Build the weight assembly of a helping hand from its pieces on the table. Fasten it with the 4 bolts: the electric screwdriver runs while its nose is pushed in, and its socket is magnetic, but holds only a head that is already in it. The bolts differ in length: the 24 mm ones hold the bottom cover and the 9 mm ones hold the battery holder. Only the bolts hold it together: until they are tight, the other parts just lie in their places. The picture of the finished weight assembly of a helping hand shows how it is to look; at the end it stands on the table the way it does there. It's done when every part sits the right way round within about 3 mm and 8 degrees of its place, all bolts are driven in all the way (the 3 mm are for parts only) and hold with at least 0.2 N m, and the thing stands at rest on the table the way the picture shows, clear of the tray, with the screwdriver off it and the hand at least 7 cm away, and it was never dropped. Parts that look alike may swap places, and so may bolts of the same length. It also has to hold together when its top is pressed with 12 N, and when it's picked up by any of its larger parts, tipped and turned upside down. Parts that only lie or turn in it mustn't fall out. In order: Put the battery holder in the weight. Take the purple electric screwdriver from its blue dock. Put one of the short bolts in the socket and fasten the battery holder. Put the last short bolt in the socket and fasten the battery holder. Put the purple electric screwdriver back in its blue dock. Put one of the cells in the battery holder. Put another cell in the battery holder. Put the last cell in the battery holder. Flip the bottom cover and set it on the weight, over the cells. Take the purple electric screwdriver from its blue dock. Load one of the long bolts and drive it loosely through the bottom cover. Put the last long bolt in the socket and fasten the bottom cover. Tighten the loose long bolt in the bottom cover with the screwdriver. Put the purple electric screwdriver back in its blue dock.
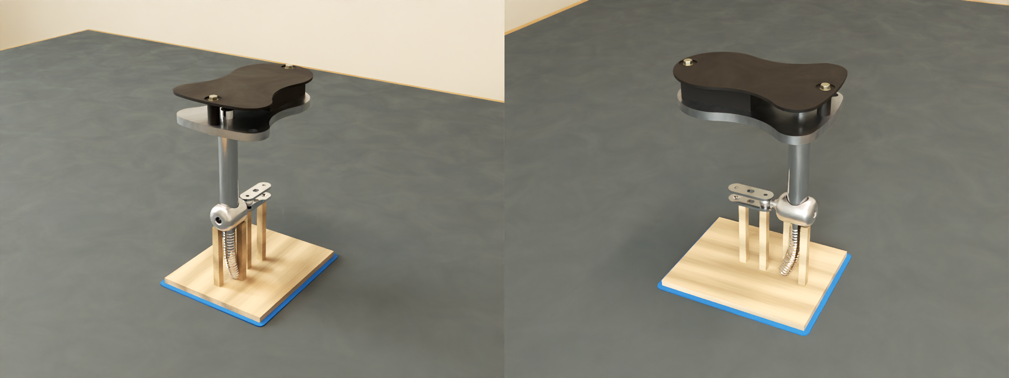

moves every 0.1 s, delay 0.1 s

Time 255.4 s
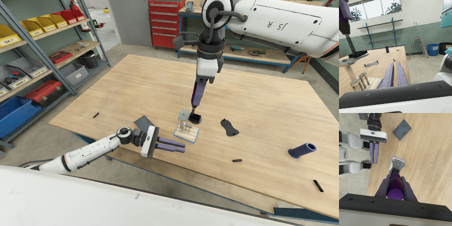C552 R530579329500600500519500598037e590519284 L520622296597513481481500402011e398594260 E510551

E467491
E435482
E403472
E377465
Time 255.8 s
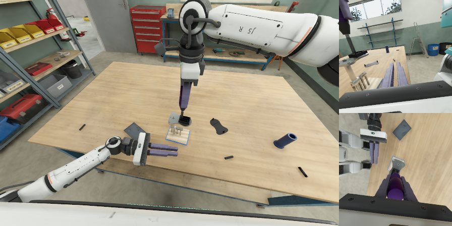C549 R513580332500600500502500600037e579520298 L509623297599513498498500400011e395595241 E500549

E361460
E357459
E365462
E384467
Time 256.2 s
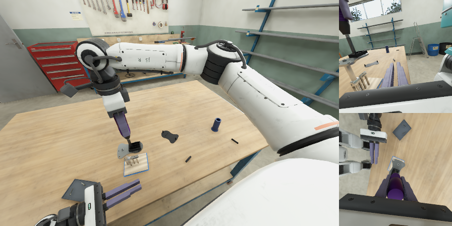C539 R453584318500600500446500584037e527524327 L469626287583513554555500416011e407599177 E466539

E413476
E448486
hold
hold
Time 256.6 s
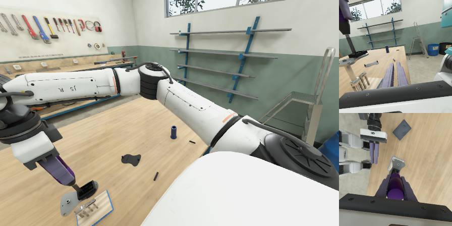C534 R424586293500600500419500559037e489526329 L450629270558513581581500442011e431601145 E445533

hold
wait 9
R500504500
R500502500
R500500500
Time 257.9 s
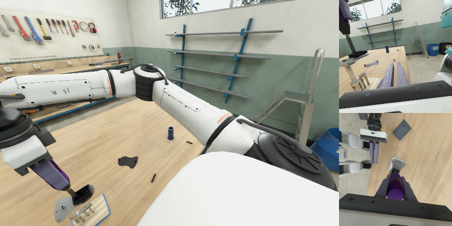C533 R423586292500600500418500557037e488526329 L449629269556513582582500443011e433601144 E444533

R500498500
R501493501
R503488503
R507482509
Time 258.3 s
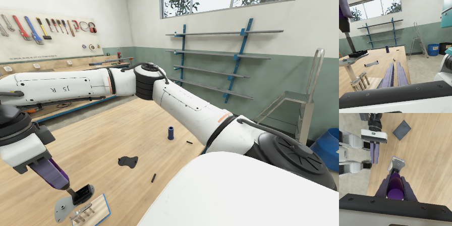C533 R423584292500600499418500557037e488525329 L449629269556513582582500443011e433601144 E444533

R512481516
R518482523
R523483530
R527486536e533495520
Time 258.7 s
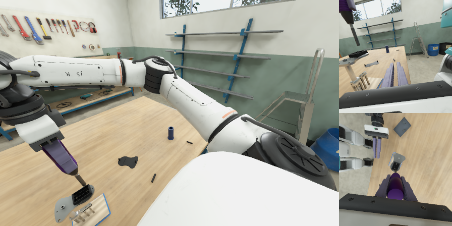C533 R429577300500600500418500557037e494522333 L449629269556513582582500443011e433601144 E444533

R529488539
R531490540
R531493540
R531496540
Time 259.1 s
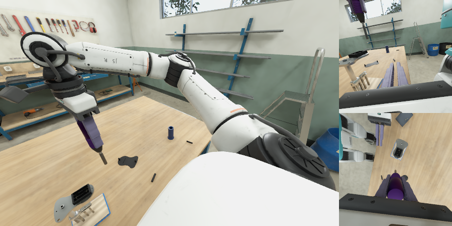C533 R443572318500600500418500557037e510521342 L449628269556513581582500443011e433601143 E444533

R530499541
R530502541
R530503541e536506509
R531504540
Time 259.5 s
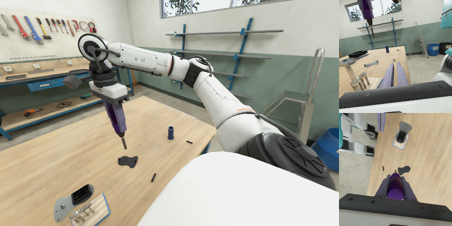C533 R456572336500600500418500557037e526525348 L449628269556513582582500443011e433601143 E444533

R531506539
R530508540
R529508540
R529510540
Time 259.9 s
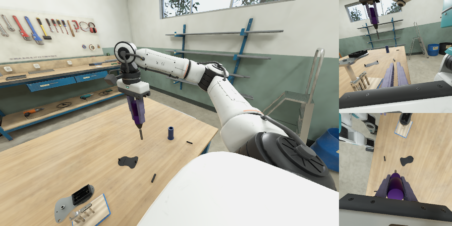C533 R470576354500600499418500557037e541529350 L449629269556513582582500443011e433601144 E444533

R530511539
R530511540
R529511540
R529512540
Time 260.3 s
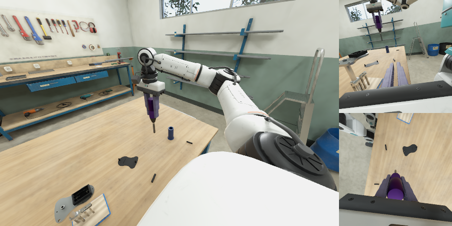C533 R483582371500600499418500557037e552533350 L449629269556513582582500443011e433601144 E444533

R530513539
R529513538
R528514538e508501498
R525512534
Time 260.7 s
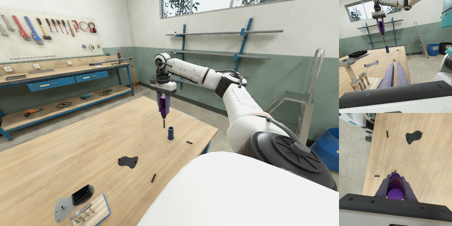C533 R496588389500600499418501557037e558536349 L449629269556513582582500443011e433601144 E444533

R520509528
R514506519
R509504512
R505501506
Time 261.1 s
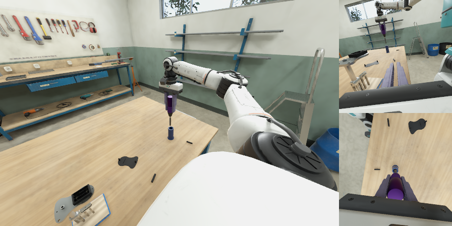C533 R505592400500600500418500557037e559536349 L449629269556513582582500443011e433601144 E444533

hold
hold
hold
hold
hold
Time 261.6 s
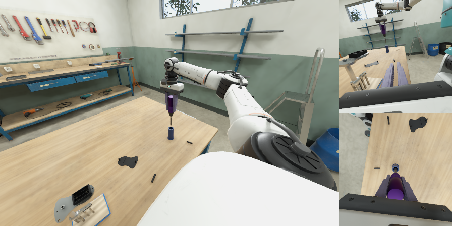C533 R505593401500600500418500557037e559537349 L449629269556513582582500443011e433601144 E444533

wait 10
R500499500
R500500500
R500502500
R500506499
R500509499
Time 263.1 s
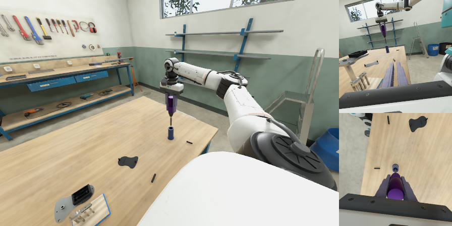C533 R505594401500600500418500557037e559537349 L449629269556513582582500443011e433601144 E444533

R500511499
R500513499
R500516499
R500519499
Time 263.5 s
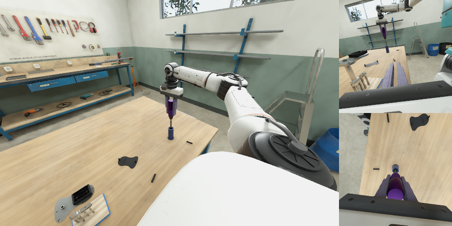C533 R505600400500600500418500557037e560538349 L449629269556513582582500443011e433601144 E444533

R500522500
R500525500
R500525500
R500522500
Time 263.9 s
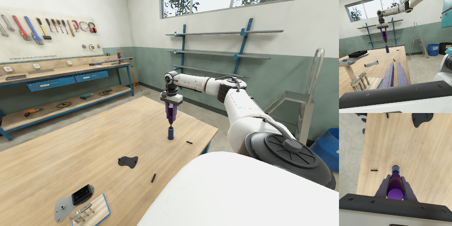C533 R506611400501600500418501557037e560541348 L449629269556513582582500443011e433601144 E444533

R500516499
R500511499
R500507500
R500506500
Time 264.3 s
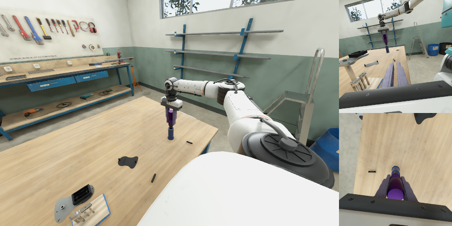C533 R506618400501600500418500557037e560543349 L449629269556513582582500443011e433601144 E444533

R500505500
R500505499
R500504499
R500502500
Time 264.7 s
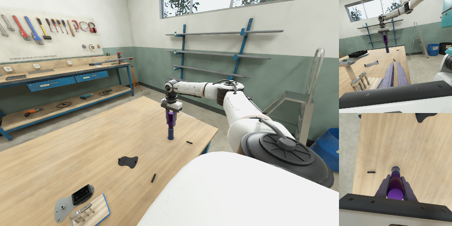C533 R505621400500600500418500557037e559543349 L449629269556513582582500443011e433601144 E444533

hold
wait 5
R500500500500500500523
R500501500
hold
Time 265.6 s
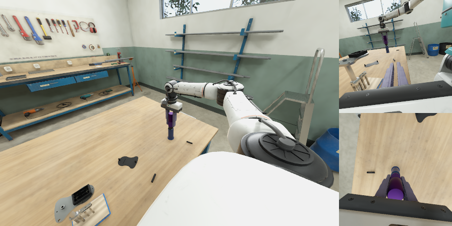C533 R505622400500600500418500557037e559544349 L449629269556513582582500443011e433601144 E444533

hold
hold
R500496499
R500492499
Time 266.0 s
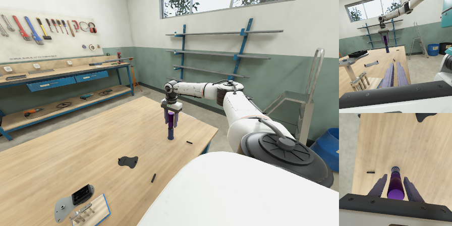C533 R505622400500600500418500557060e559544349 L449629269556513582582500443011e433601144 E444533

R500483500
R500474500
R500467500
R500463500
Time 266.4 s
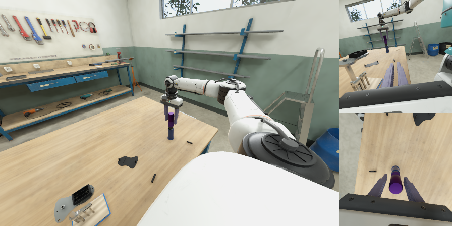C533 R505613400500600500418500557060e560542348 L449629269556513582582500443011e433601144 E444533

R500464500e498488500
R500466500
R500473500
R500483500
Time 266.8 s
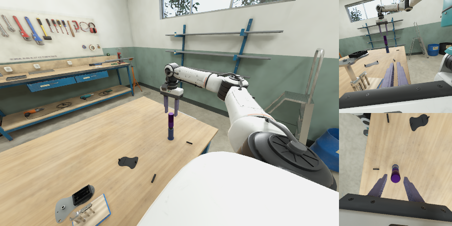C533 R505598400500600500418500557060e560539349 L449629269556513582582500443011e433601144 E444533

R500491500
R500497500
hold
hold
hold
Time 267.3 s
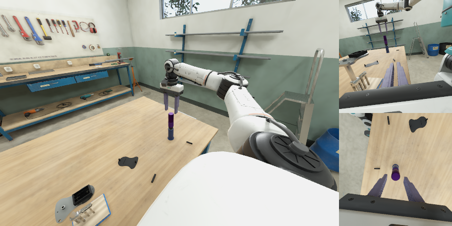C533 R505594400500600500418500557060e559537349 L449629269556513582582500443011e433601144 E444533

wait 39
R501499501500500500505
R502497504
R505497509500499500500
R511499514
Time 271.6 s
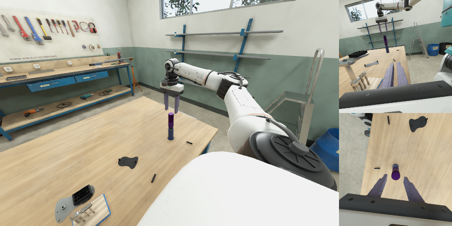C533 R506594401500600500418500557061e559537349 L449629269556513582582500443011e433601144 E444533

R517504517500499500497
R522511518500498500500
R526517518500498500500
R528526514500498500507
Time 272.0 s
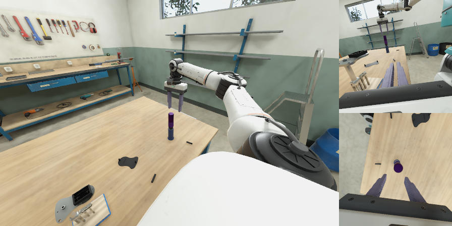C533 R513596408500600500417500555065e558538349 L449629269556513582582500443011e433601144 E444533

R528533509501498500500
R527537503501497499500
R526538499500497500500
R524539496500498500500
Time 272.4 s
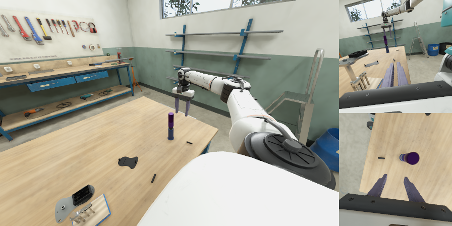C533 R525609412501600500415501552062e564541347 L449629269556513582582500443011e433601144 E444533

R522540494500498500500
R521541490500498500500
R520540487500498500500
R518538484500497500500
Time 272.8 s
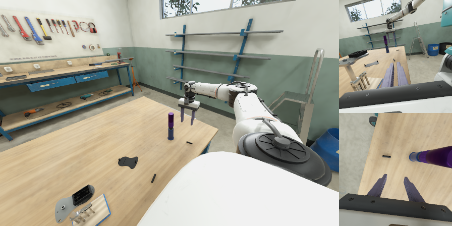C533 R535627409501600500413501549062e570544345 L449629269556513582582500443011e433601144 E444533

R515535484
R512530484500499500500
R508523486500499501500
R505515489
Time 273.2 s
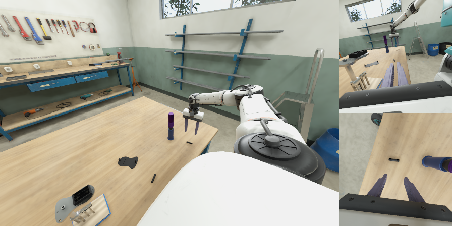C533 R542643402501600500411501546062e576545342 L449629269556513582582500443011e433601144 E444533

R503508493500499500500
R501503497
R500501499
hold
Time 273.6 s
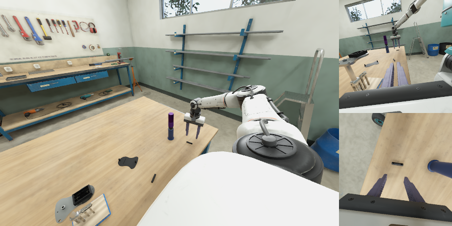C533 R543647399501600500411500545062e577545342 L449629269556513582582500443011e433601144 E444533

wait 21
R500500500500500500496
R499500497
R497501493
R494502487
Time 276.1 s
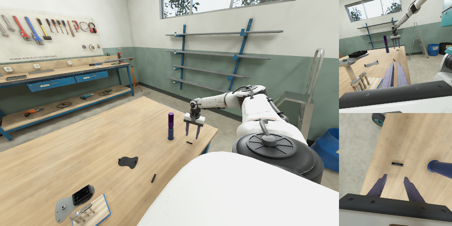C533 R543647398501600500411501545062e577545341 L449629269556513582582500443011e433601144 E444533

R491503481
R490504480500500500497
R491505483
R494507488
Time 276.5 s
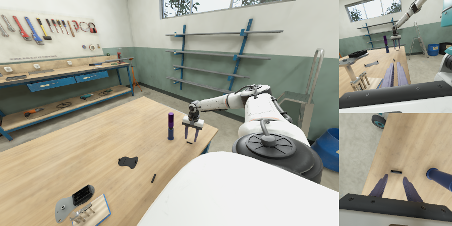C533 R540649391501600500411501545055e580544340 L449629269556513582582500443011e433601144 E444533

R497508493
R499507496
R500505499
R500502500
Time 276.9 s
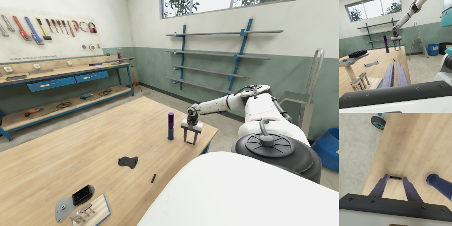C533 R538652388501600500411501545055e580544340 L449629269556513582582500443011e433601144 E444533

hold
R500500500500500500496
hold
hold
R500500500500500500496
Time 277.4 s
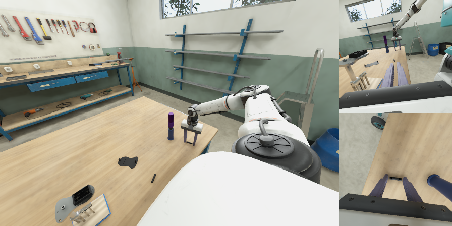C533 R538652388501600500411501545051e580545340 L449629269556513582582500443011e433601144 E444533

hold
R500500500500500500496
hold
R500500500500500500496
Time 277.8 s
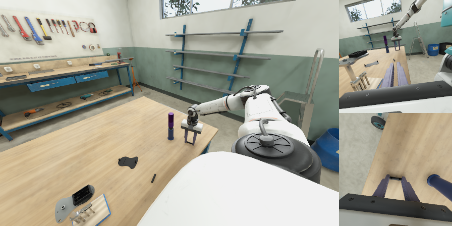C533 R538652388501600500411501545044e580545340 L449629269556513582582500443011e433601144 E444533

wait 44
E501500
E513502
E539506
E572513
E603518
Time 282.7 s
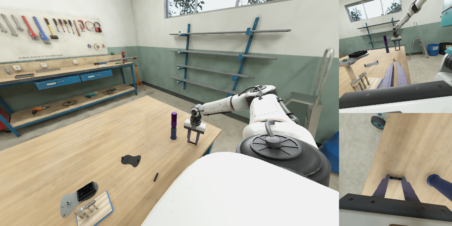C534 R547652385501600500413501550044e586544336 L452629272561513578579500439011e428601148 E447533

E624522
E630523
E622522
E599518
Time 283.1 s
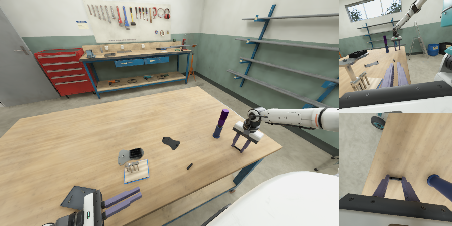C539 R617650346501600500447501585044e628542284 L479627291591513540540500409011e400599193 E475538

E565512
hold
hold
hold
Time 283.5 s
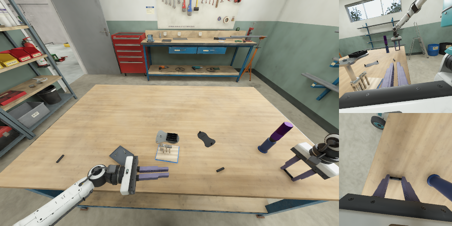C543 R650649300501600500480501598044e640541238 L503626296599513507507500400011e395598231 E495542

hold
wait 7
R500499500 L500499500500500500517
R500497500 L500496501
R499495500500501501500 L499491503500499501500
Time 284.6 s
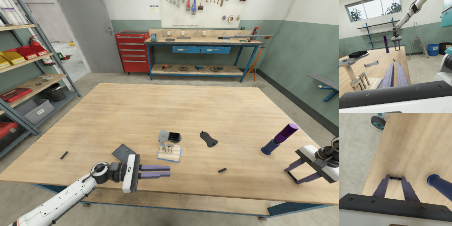C543 R651648298501600500481501598044e640541236 L504625296599513505505500400011e395597232 E496542

R494492501501504503500 L497483506500497502500
R487489502502508505500 L494476508499496503500
R477485504503513509500 L492468511499495505500
R468483506503518514500 L491461514499494505500
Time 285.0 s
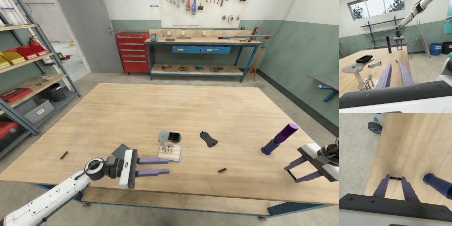C543 R647644299495600502490497599044e640540234 L502617299598517510510499400028e390594233 E496542

R459482507503522518500 L490457515499493505500
R454482508502525521500 L490457517499493506500
R451481508501527523500e500499487 L489458518498493505500
R450481508499526524500 L487459519498493505500
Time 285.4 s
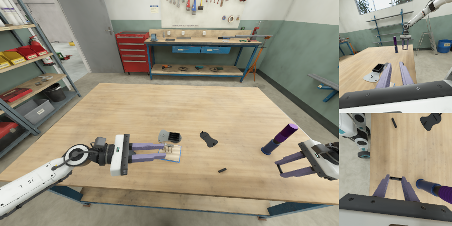C543 R629636302470595512527496596044e640537229 L497598306595526519520500402028e381580239 E496542

R450479508497525525500 L486460520499493505500
R451479509495524525500 L487462521499493505500
R451480508494523526500 L488468520499494504500
R451479507493521527500 L489475517499495503500e497482508
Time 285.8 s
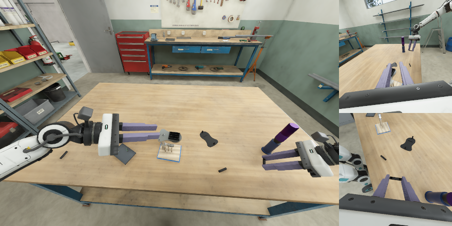C543 R607627306445580524559517579044e640536225 L492580315590534529531500405028e375567245 E496542

R452479507491520528500e500504499 L492483512499496502500
R453479508489518528500 L495489508499497502500e500493504
R454478507488516529500e500506506 L498494505
R454477507487514529500 Le500497500
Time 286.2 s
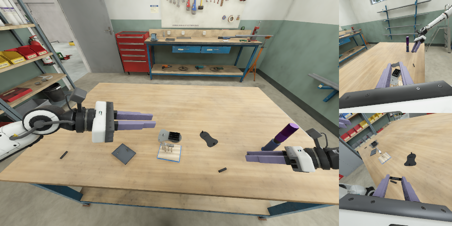C543 R586618309424556534564554555044e640537225 L488573320587537533536500407028e375563248 E496542

R454477507486512530500e500508513
R455477507485511529500
R454478507484508530500
R454476507484506530500e496508530
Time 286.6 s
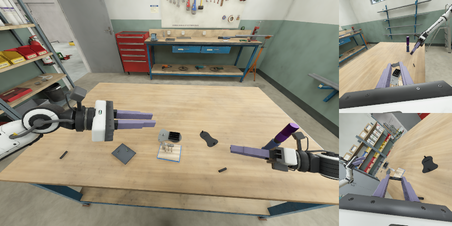C543 R565608312412526540539587529044e640539231 L488573320587537533536500407028e375562249 E496542

R456477507484504530500
R457478506483502530500e491514537
R457478506484500529500
R457477507486499526500
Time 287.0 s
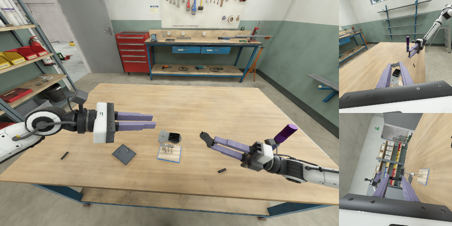C543 R545600315409494541495600504044e637546245 L488575320587537533536500407028e375563248 E496542

R455479506488498521500e485518533
R454479507491498516500
R454480507495499509500
R454481506498500504500
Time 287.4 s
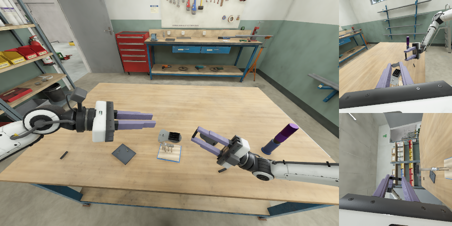C543 R525589318413474541466593487044e631554260 L488573320587537533536500407028e375562248 E496542

R454482506499500501500
R455482506e483507522
R460484505
R467486505
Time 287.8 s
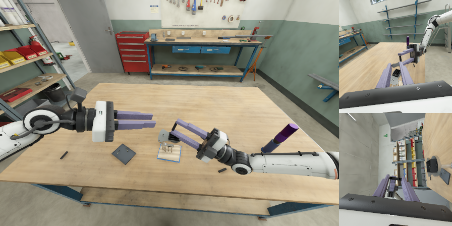C543 R505581321413472541464592486044e624558270 L488574320587537533536500407028e375562248 E496542

R478491503
R486494502
R493496501
R498499500
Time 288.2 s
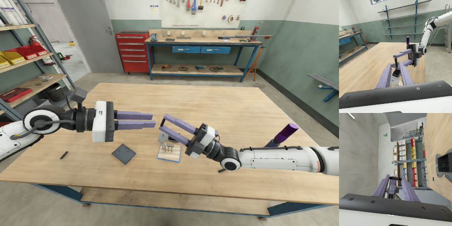C543 R496577322413473541464592486044e619561275 L488574320587537533536500407028e375562248 E496542

hold
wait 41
L501501500500500500496
L503502501
L506504502
